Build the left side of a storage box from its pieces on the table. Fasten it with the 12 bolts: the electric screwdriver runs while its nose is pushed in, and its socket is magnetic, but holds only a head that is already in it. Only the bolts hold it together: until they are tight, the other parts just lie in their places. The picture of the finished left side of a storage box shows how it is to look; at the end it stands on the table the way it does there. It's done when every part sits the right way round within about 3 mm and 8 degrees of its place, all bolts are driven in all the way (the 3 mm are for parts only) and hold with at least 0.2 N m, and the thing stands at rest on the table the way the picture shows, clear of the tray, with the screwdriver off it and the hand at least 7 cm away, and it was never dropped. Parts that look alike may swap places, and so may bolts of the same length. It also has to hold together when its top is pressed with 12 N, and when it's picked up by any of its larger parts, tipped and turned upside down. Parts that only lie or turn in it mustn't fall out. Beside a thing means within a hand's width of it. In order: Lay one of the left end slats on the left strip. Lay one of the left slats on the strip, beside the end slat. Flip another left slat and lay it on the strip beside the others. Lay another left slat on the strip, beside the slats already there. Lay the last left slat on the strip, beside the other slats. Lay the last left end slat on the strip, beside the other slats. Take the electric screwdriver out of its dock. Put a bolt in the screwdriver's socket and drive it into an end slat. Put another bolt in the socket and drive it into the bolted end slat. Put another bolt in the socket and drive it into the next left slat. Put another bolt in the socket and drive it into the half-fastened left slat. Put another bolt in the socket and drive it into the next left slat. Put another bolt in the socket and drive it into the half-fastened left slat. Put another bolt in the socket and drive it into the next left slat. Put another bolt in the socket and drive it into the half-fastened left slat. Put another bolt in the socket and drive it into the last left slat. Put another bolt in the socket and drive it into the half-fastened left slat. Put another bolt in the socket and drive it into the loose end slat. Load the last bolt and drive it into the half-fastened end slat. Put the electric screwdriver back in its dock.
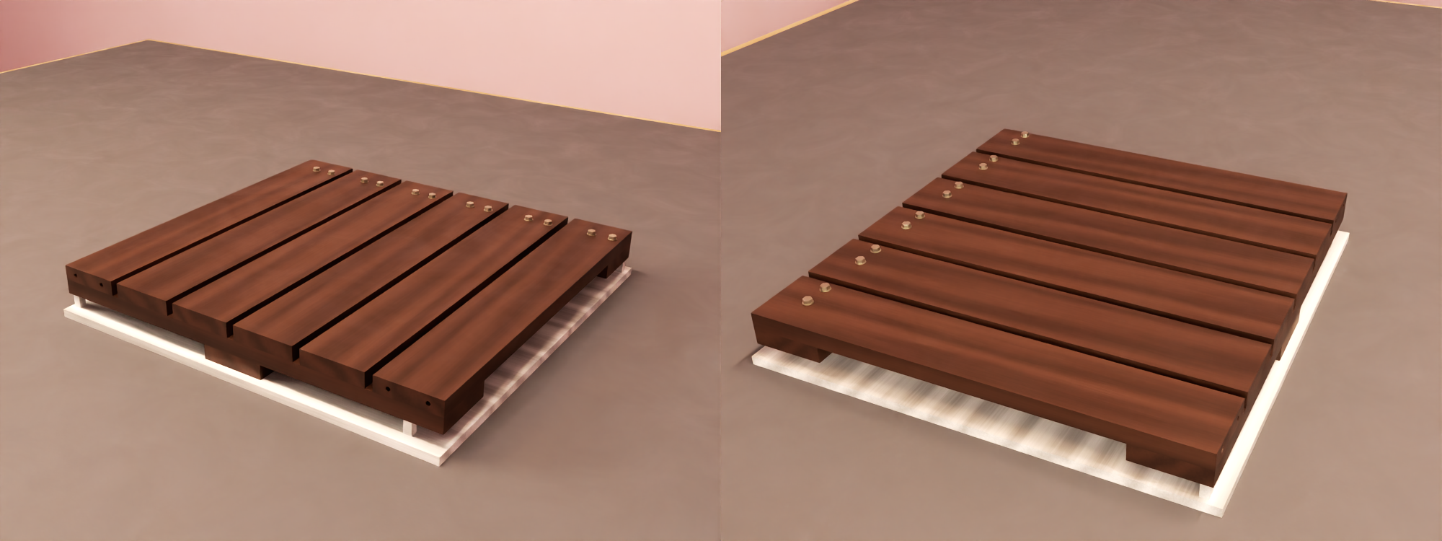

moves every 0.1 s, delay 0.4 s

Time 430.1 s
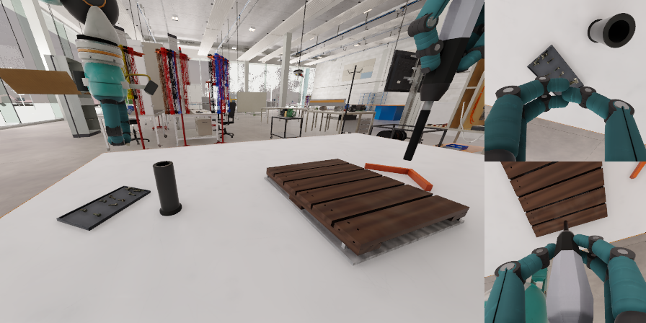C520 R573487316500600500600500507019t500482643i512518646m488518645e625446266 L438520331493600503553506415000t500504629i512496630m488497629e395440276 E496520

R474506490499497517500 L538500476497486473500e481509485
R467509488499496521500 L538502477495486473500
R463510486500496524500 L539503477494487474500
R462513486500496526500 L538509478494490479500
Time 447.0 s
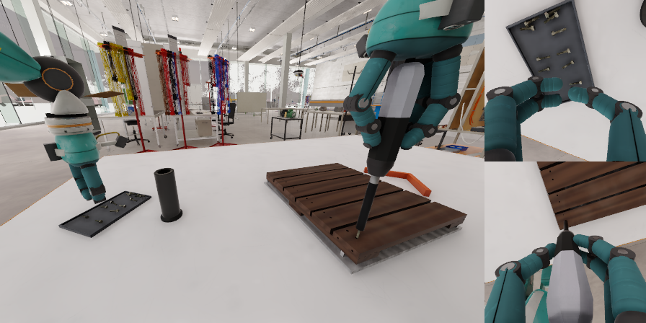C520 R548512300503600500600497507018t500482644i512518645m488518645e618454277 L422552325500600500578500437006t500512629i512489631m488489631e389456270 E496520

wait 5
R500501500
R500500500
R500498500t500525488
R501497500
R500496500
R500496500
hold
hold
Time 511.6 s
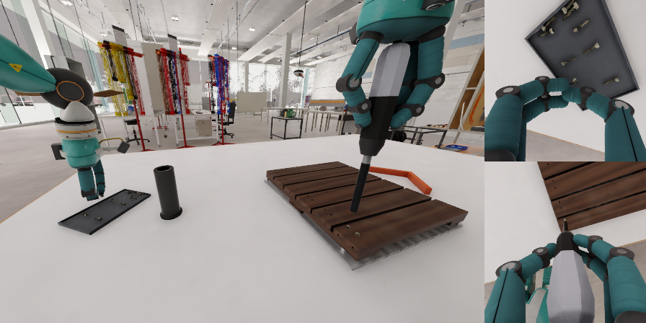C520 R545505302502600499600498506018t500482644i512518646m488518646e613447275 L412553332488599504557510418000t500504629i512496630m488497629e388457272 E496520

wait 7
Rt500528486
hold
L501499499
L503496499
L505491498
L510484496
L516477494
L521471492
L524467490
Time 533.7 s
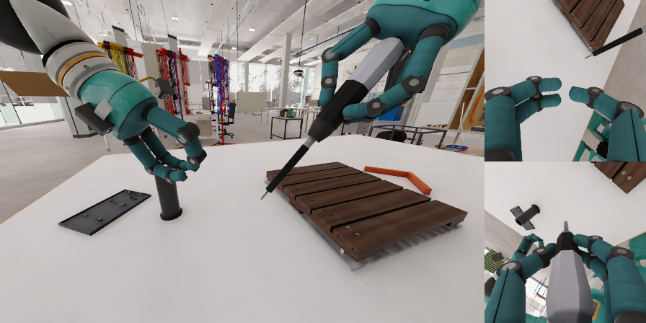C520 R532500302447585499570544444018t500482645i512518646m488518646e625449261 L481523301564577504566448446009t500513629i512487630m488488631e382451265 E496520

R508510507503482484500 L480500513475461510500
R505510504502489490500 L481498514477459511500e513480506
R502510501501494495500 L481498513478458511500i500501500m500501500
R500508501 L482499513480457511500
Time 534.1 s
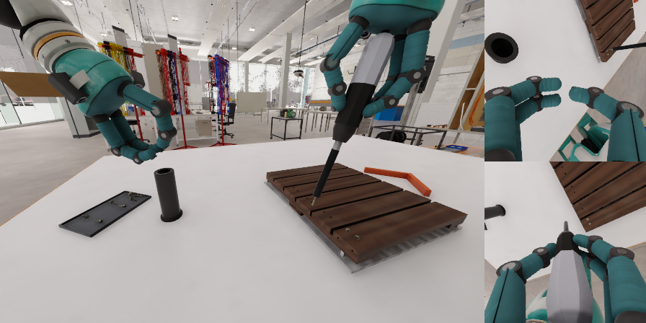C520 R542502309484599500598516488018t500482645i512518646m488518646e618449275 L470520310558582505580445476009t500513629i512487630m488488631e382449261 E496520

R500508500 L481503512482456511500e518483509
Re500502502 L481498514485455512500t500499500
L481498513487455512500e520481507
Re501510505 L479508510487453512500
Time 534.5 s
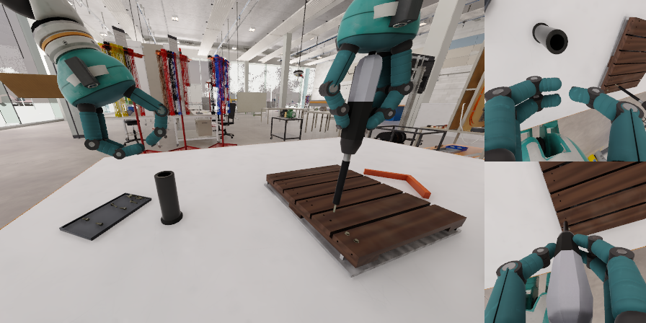C520 R541507314501600502600499507018t500482645i512518646m488517646e610450283 L458520318542591505581461544008t500513629i512488630m488488631e384442265 E496520

L482491516493454511500e523477504
Re500508504 L479512509491455511500e522493512
L481501514496461510500i500501500e513496507
L481511512498470508500
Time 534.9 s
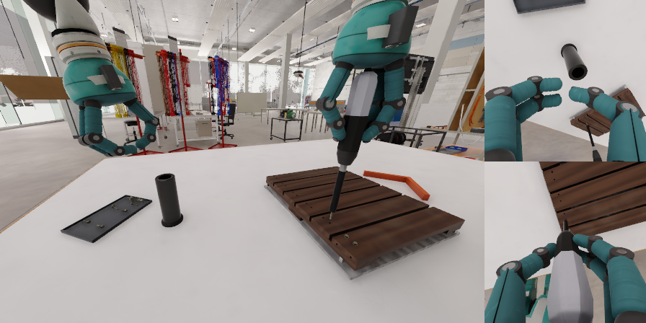C520 R543511311502600500600498507018t500482645i512518646m488518646e610451281 L450522321522597501537490592007t500513629i512488630m488489631e393437268 E496520

L479532510497480506500e502522514
Re499498500 L479533514499490503500
L478540512499496502500
R500498500500500500500 L480539512501499501500
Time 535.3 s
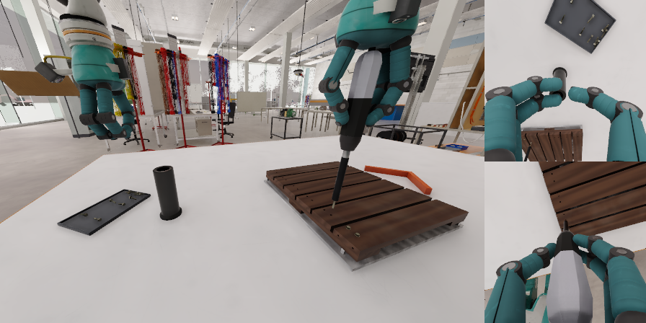C520 R542505315501600503600499506018t500482645i512518646m488517646e610447283 L441517332506600502476499597007t500512629i512489630m488489631e398428275 E496520

L481540510
L482535510
L485527509
L490518506
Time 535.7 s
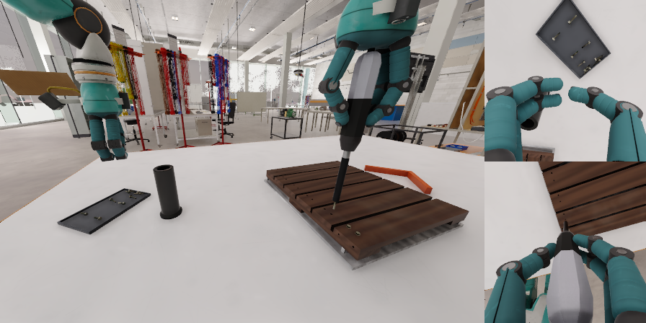C520 R542504309501600502600499506018t500482645i512518646m488517646e610446278 L432531331500600500457500590006t500512629i512489630m488489631e400436275 E496520

L494510503
R500499499 L497505501
hold
hold
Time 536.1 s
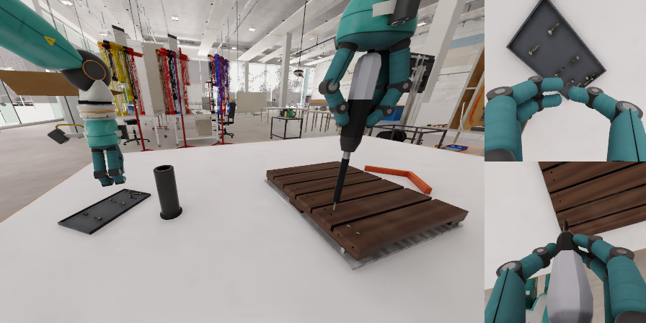C520 R542505309501600501600499506018t500482645i512518646m488517646e610447278 L424546336500600500457500590006t500512629i512489630m488489631e399447278 E496520

hold
hold
hold
hold
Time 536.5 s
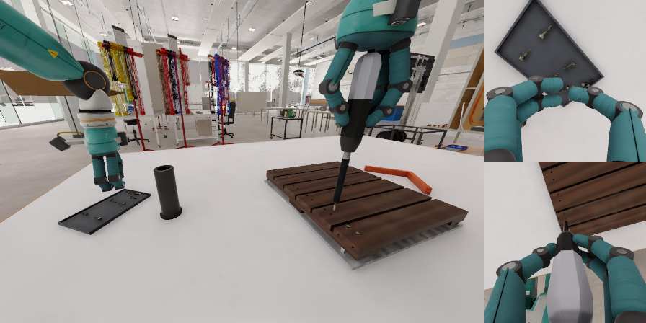C520 R542505309501600501600499506018t500482645i512518646m488517646e610447278 L423549337500600500457500590006t500512629i512489630m488489631e399449279 E496520

hold
hold
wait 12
R500500501
R500501502
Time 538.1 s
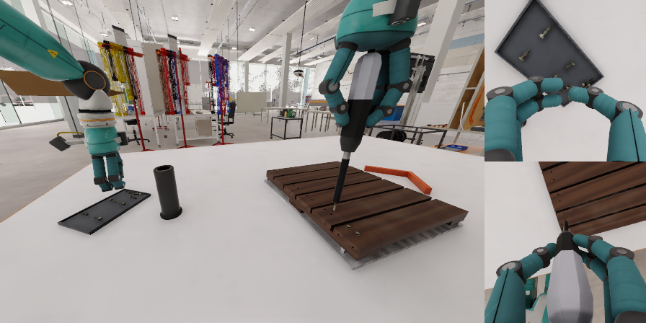C520 R542505309501600501600499506018t500482645i512518646m488517646e610447278 L423549337500600500457500590006t500512629i512489630m488489631e399449279 E496520

R500502502
R500503502
R500503501
R499503501
R499503500
R500503499
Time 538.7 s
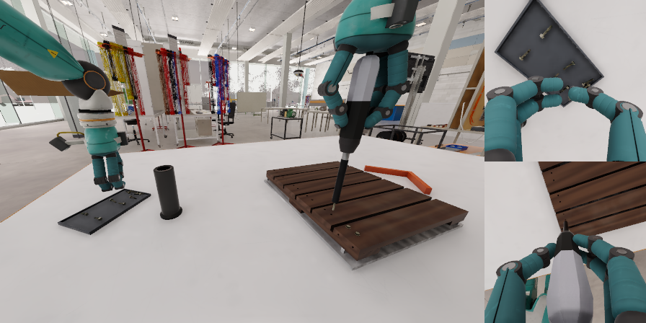C520 R542506310501600501600499506018t500482645i512518646m488517646e610447278 L423549337500600500457500590006t500512629i512489630m488489631e399449279 E496520

R500503499
R500502500
R500501500
R500501499
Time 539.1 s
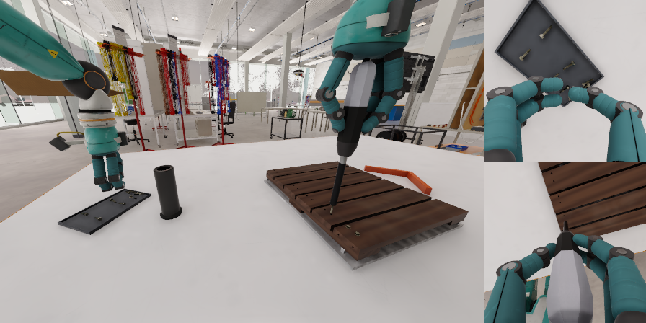C520 R542508310501600501600499506018t500482645i512518646m488517646e610448279 L423549337500600500457500590006t500512629i512489630m488489631e399449279 E496520

R500500499
hold
hold
hold
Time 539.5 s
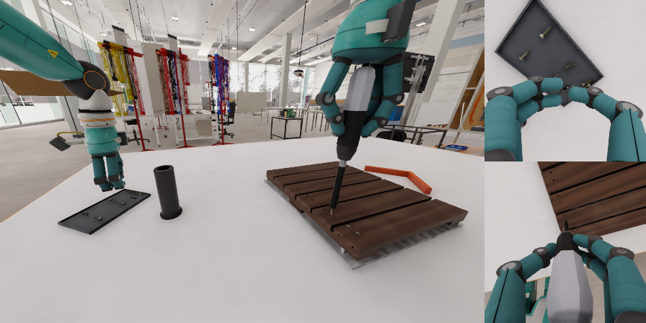C520 R542509310501600501600499506018t500482645i512518646m488517646e610448279 L423549337500600500457500590006t500512629i512489630m488489631e399449279 E496520

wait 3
Rt500526487i500478491m500477489
R500500500t500524488i500480492m500478490
R500502501t500523489i500481493m500479491
R500504501t500522490i500482493m500480492
R500506500t500516494i500487496m500486495
R499505499t500505499i500496499m500496499
R499503500t500499500i500501500m500501500
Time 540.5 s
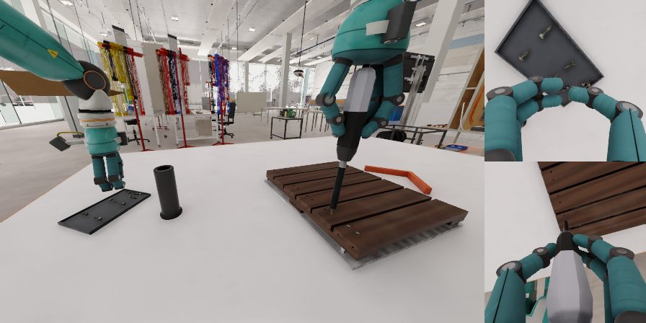C520 R542509310501600501600499506018t500482645i512518646m488517646e610449279 L423549337500600500457500590006t500512629i512489630m488489631e399449279 E496520

R500503500t500498500i500502500m500502500
hold
Rt500505499i500497500m500497500
R500502500t500516494i500488497m500488497
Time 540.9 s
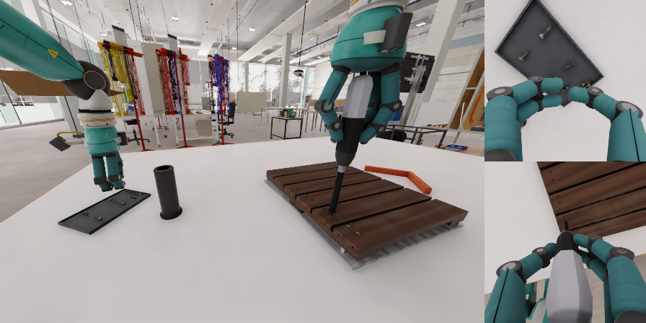C520 R542511310501600501600499506019t500482645i512518646m488518646e610450279 L423549337500600500457500590006t500512629i512489630m488489631e399449279 E496520

R500503500t500526488i500480493m500480493
Rt500529485i500477490m500478490
Rt500527486i500479491m500479491
Rt500525488i500480492m500481492
R501503499t500524489i500481493m500482493
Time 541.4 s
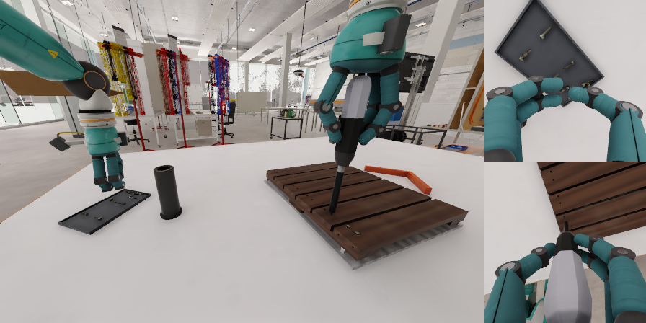C520 R542512310501600502600499506021t500481645i512519646m488519646e610450279 L423549337500600500457500590006t500512629i512489630m488489631e399449279 E496520

R500504499t500523489i500482493
R500505500
R500505500
R500506500t500522490
Rm500483494
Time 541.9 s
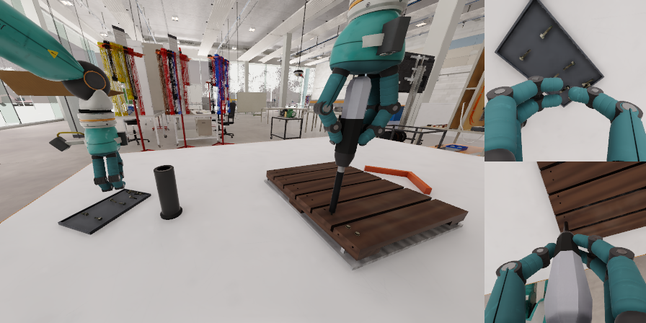C520 R542512310501600502600499506019t500482645i512518646m488518646e610450279 L423549337500600500457500590006t500512629i512489630m488489631e399449279 E496520

R501505499
R501505499
R501506500
Ri500483494
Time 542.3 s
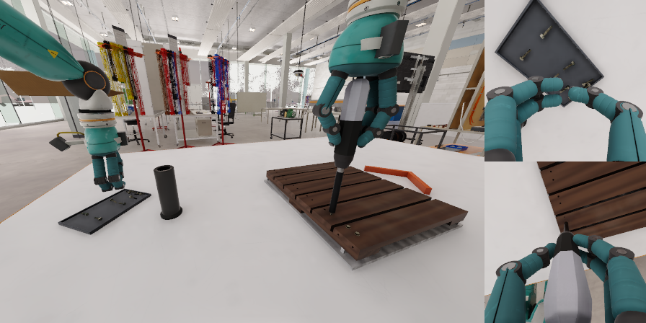C520 R542513311501600502600499506019t500482645i512518646m488518646e610450280 L423549337500600500457500590006t500512629i512489630m488489631e399449279 E496520

hold
hold
R501506500
hold
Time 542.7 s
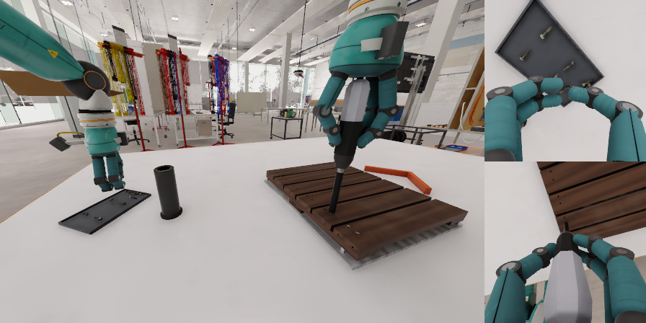C520 R542513311501600502600499506019t500482645i512518646m488518646e610450280 L423549337500600500457500590006t500512629i512489630m488489631e399449279 E496520

R501506499
hold
hold
R501506500
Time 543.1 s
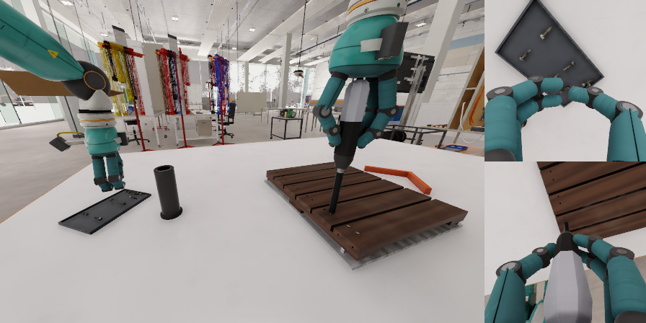C520 R542513311501600502600499506019t500482645i512518646m488518646e610451280 L423549337500600500457500590006t500512629i512489630m488489631e399449279 E496520

hold
R501507500
hold
hold
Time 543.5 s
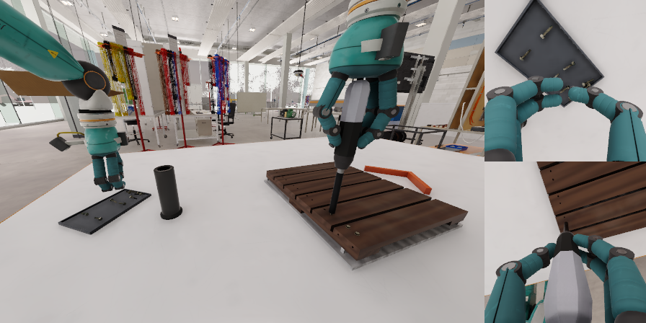C520 R542513310501600502600499506019t500482645i512518646m488518646e610451280 L423549337500600500457500590006t500512629i512489630m488489631e399449279 E496520

hold
R501507500
hold
R501507499
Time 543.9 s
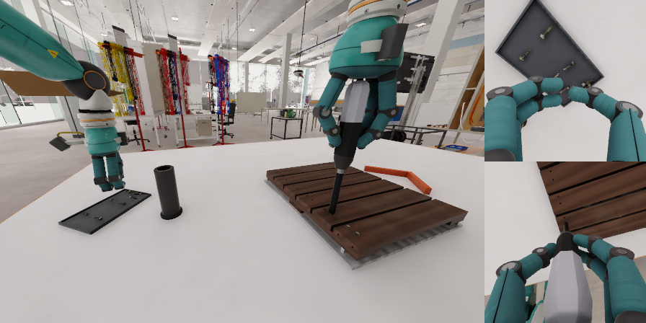C520 R542513311501600502600499506019t500482645i512518646m488518646e610451280 L423549337500600500457499590006t500512629i512489630m488489631e399449279 E496520

hold
R501508499
hold
hold
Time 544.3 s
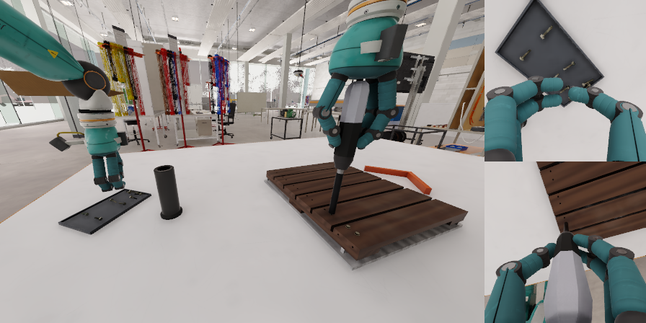C520 R542513311501600502600499506019t500482645i512518646m488518646e610451280 L423549337500600500457500590006t500512629i512489630m488489631e399449279 E496520

hold
R501508500
hold
R501508500
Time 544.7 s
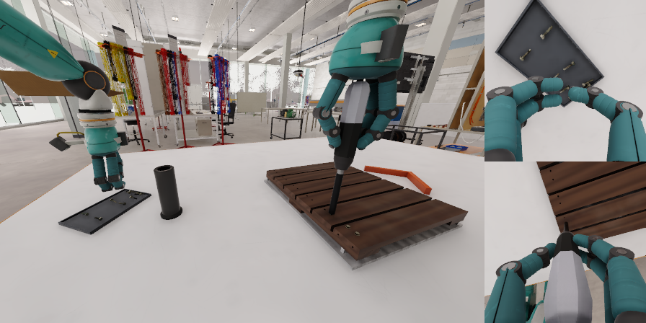C520 R542514310501600502600499506019t500482645i512518646m488518646e610451280 L423549337500600500457499590006t500512629i512489630m488489631e399449279 E496520

R501509500
hold
hold
R500509500
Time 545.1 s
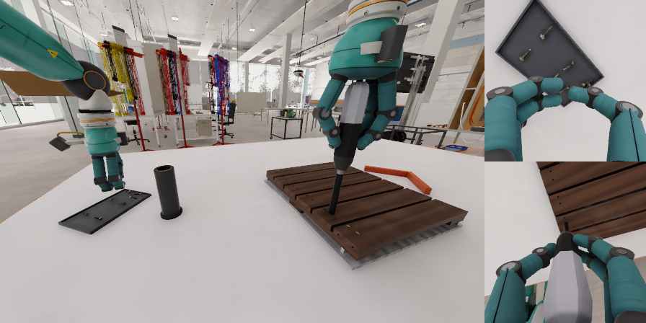C520 R542514311501600502600499506019t500482645i512518646m488518646e610451280 L423549337500600500457500590006t500512629i512489630m488489631e399449279 E496520

hold
hold
R501509499
hold
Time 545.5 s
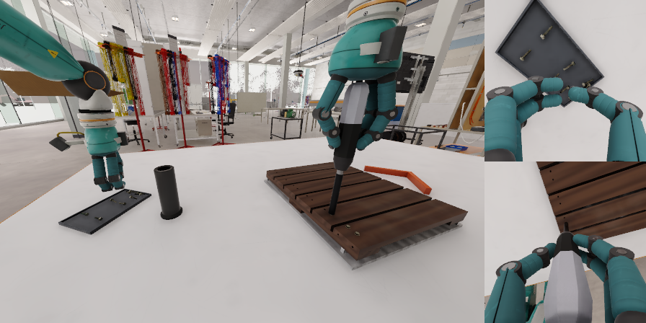C520 R542514311501600502600499506019t500482645i512518646m488518646e610451280 L423549337500600500457499590006t500512629i512489630m488489631e399449279 E496520

hold
R501509500
hold
hold
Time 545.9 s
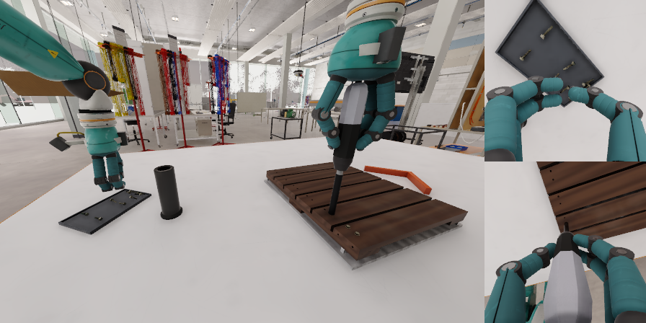C520 R542514311501600502600499506019t500482645i512518646m488518646e609451280 L423549337500600500457499590006t500512629i512489630m488489631e399449279 E496520

R501510499
hold
hold
hold
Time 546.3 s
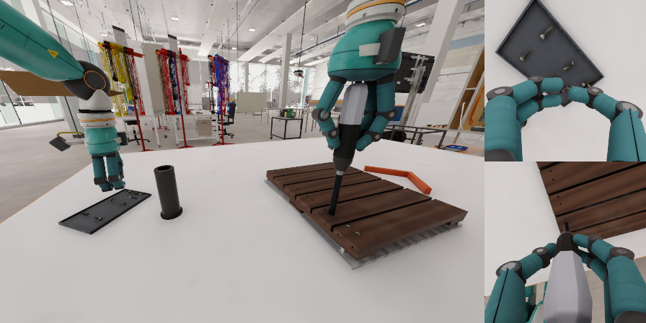C520 R542514311501600502600499506019t500482645i512518646m488518646e610451280 L423549337500600500457499590006t500512629i512489630m488489631e399449279 E496520

hold
hold
R501510499
R501511500
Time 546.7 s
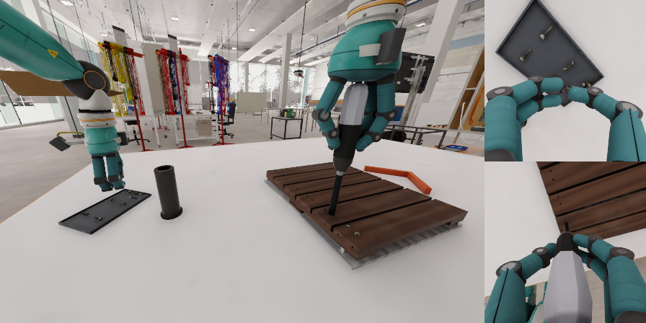C520 R542514311501600502600499506019t500482645i512518646m488518646e610451280 L423549337500600500457499590006t500512629i512489630m488489631e399449279 E496520

hold
hold
hold
Rt500522490
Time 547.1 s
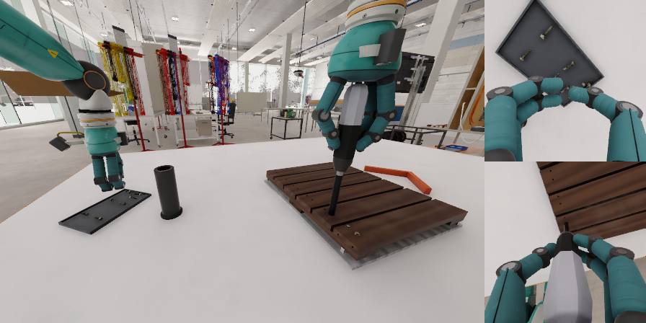C520 R542514311501600502600499506019t500482645i512518646m488518646e610451280 L423549337500600500457499590006t500512629i512489630m488489631e399449279 E496520

hold
hold
hold
hold
